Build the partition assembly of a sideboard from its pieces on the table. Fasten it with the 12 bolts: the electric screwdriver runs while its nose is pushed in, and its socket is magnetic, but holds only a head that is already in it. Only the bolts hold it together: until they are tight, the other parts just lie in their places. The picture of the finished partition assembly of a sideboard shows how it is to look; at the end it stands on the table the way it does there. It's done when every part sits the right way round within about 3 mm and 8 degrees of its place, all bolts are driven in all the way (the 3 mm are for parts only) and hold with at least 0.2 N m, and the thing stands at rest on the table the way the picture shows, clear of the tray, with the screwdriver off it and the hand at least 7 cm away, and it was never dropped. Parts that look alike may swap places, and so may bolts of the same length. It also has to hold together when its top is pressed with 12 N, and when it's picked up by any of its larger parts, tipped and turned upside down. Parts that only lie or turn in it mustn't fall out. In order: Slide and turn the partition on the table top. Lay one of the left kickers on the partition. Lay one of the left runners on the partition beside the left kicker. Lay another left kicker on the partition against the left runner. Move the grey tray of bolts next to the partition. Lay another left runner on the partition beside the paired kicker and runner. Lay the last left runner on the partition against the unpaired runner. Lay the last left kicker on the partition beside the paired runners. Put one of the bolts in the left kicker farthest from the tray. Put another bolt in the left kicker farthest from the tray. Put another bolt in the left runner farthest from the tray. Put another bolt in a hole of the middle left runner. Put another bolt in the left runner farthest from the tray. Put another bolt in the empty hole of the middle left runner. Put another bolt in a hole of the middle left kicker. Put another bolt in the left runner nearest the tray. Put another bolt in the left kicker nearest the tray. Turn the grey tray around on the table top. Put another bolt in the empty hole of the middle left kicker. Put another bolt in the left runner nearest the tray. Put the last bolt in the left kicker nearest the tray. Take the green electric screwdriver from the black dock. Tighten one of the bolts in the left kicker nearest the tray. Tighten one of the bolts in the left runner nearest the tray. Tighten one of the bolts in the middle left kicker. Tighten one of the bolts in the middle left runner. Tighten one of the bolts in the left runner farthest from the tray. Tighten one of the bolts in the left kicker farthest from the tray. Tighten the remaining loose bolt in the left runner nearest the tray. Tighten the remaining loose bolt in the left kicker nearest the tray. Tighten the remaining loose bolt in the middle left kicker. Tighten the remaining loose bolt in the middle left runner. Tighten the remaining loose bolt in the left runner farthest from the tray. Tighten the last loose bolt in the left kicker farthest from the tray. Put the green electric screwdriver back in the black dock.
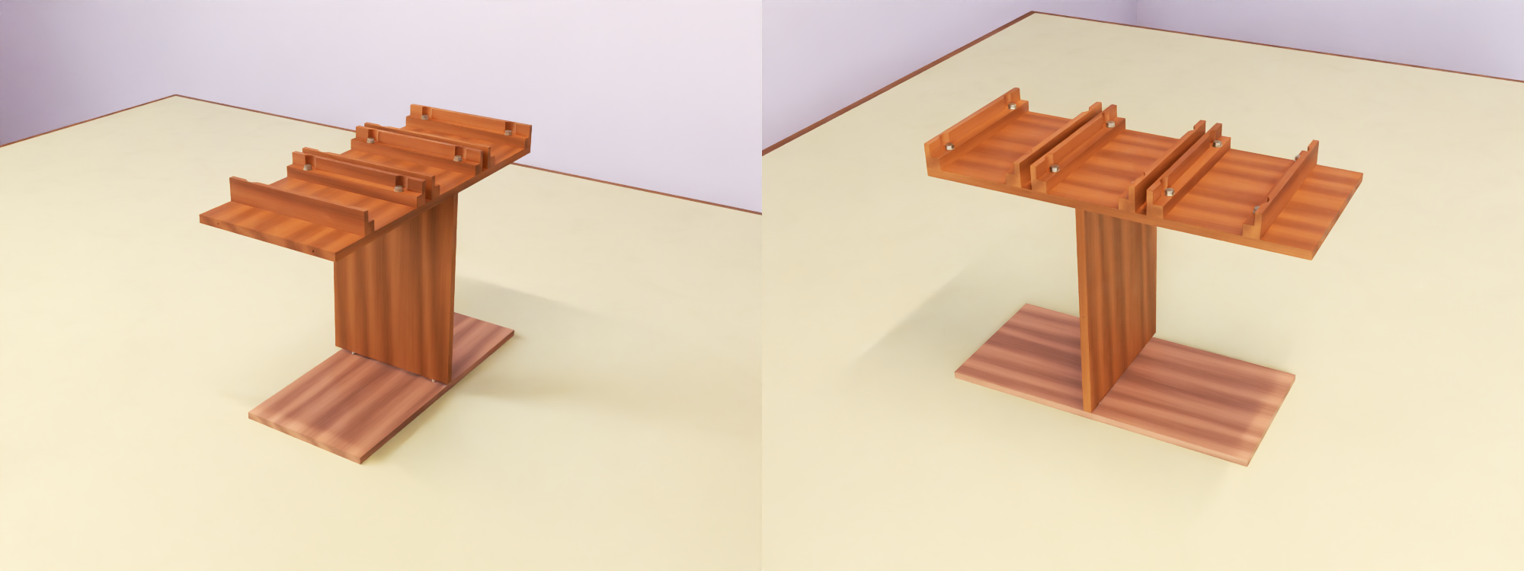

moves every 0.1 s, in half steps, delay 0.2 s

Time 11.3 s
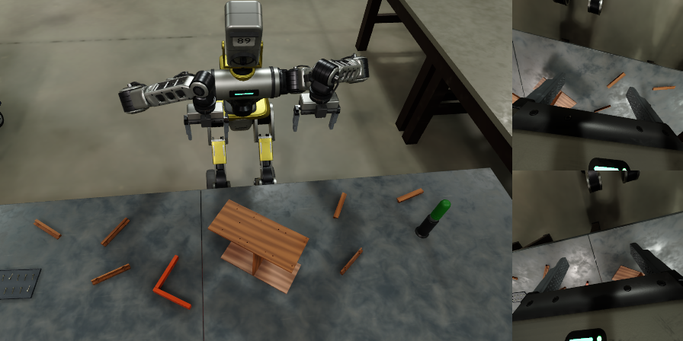C553 R467718453500600500599500510110e406695474 L554704452500600500599500510110e593683502

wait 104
R500494500 L500492500
R500482500e500482500 L500482500e500482500
R500468500e500466500 L500470500e503468501
R500460500e497458499 L500462500e503458501
R500454500e498452501 L500454500e502450499
R500444500e500442500 L500444500e502442499
